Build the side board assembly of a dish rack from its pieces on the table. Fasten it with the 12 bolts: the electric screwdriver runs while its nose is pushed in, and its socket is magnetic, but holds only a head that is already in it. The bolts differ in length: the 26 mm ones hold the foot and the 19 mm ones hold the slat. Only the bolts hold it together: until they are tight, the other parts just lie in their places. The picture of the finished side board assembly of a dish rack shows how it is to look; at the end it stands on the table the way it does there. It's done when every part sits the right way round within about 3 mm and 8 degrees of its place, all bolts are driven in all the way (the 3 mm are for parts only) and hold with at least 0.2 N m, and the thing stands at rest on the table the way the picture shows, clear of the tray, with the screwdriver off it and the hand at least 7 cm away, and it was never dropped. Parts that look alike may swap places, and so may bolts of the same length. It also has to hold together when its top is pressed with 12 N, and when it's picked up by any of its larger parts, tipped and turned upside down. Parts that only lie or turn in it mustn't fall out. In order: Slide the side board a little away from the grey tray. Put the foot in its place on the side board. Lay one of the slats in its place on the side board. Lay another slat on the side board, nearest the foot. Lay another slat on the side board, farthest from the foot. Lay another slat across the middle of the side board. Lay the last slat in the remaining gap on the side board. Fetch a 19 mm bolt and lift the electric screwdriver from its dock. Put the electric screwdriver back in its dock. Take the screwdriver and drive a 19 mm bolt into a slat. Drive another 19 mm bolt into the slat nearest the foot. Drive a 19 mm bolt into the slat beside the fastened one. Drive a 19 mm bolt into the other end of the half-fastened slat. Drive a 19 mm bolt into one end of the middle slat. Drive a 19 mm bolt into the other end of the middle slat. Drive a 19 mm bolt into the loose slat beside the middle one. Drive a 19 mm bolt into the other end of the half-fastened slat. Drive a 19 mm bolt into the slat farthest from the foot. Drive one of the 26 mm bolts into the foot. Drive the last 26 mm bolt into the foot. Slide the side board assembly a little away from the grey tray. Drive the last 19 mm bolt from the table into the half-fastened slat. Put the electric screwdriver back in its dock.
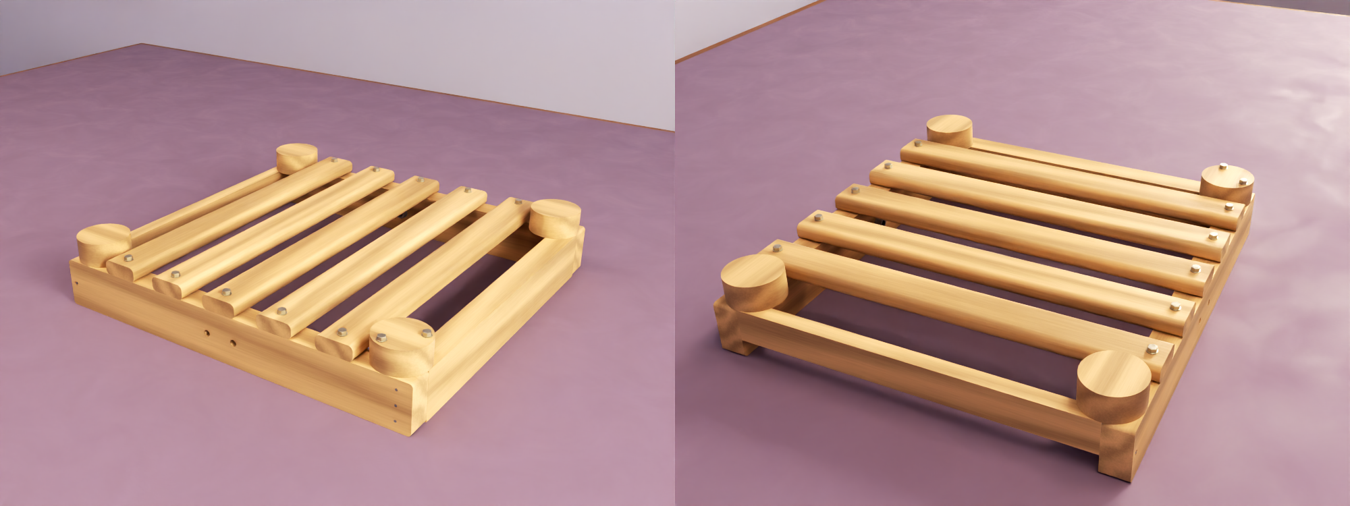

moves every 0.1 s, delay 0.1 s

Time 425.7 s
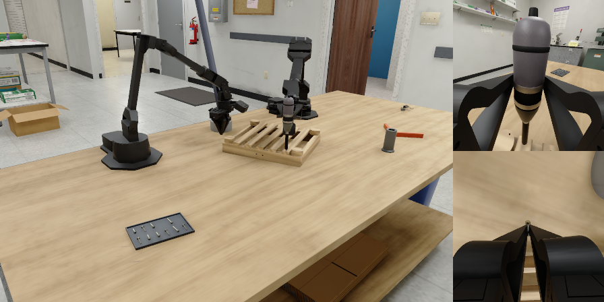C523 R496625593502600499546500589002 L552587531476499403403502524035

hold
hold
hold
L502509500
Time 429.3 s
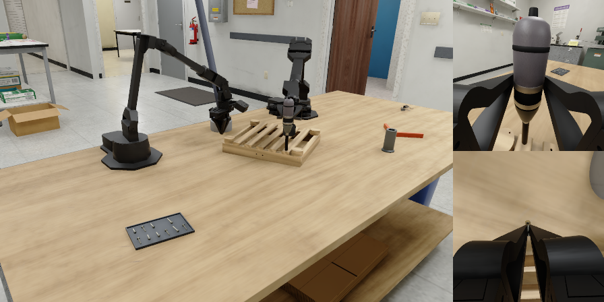C523 R496625593502600499546500589002 L552588530476500403403502524035

L501510500
hold
hold
hold
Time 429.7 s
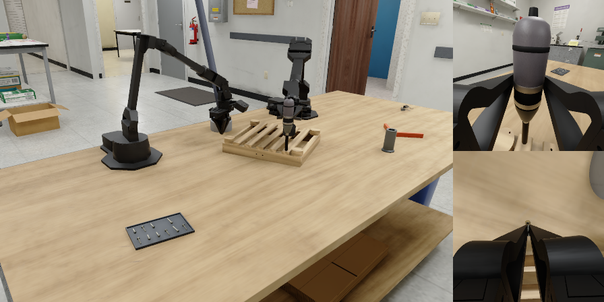C523 R496625593502600499546500589002 L552589530476500403403502524035

hold
hold
hold
hold
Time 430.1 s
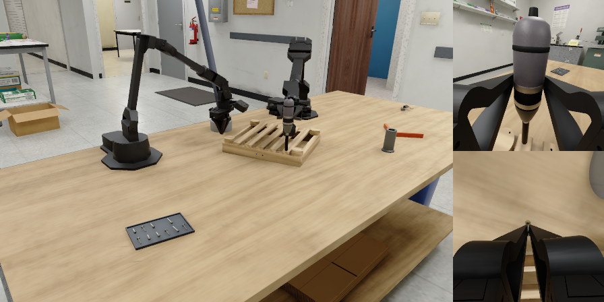C523 R496625593502600499546500589002 L552589530476500403403502524035

hold
hold
hold
hold
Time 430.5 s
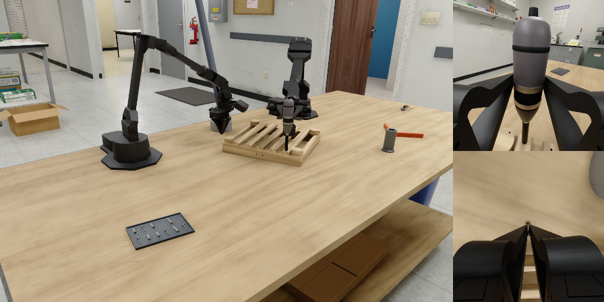C523 R496624593502600499546500589002 L552589530476500403403502524035

hold
hold
hold
hold
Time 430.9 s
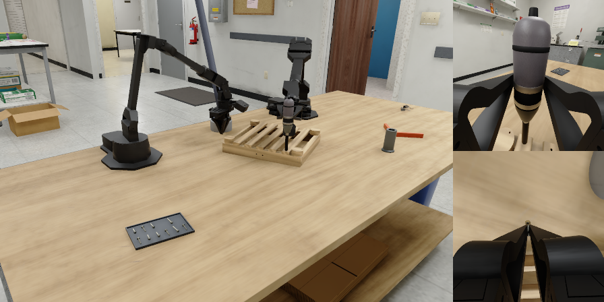C523 R496624593502600499546500589002 L552589530476500403403502524035

hold
hold
hold
hold
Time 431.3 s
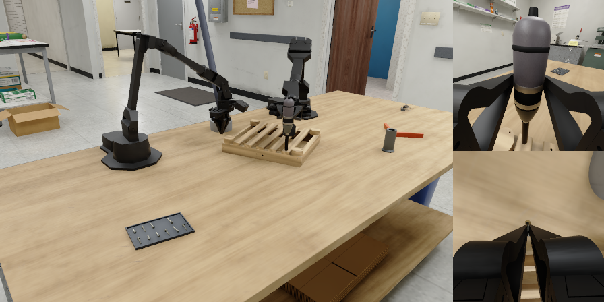C523 R496624593502600499546500589002 L552589530476500403403502524035

hold
hold
hold
hold
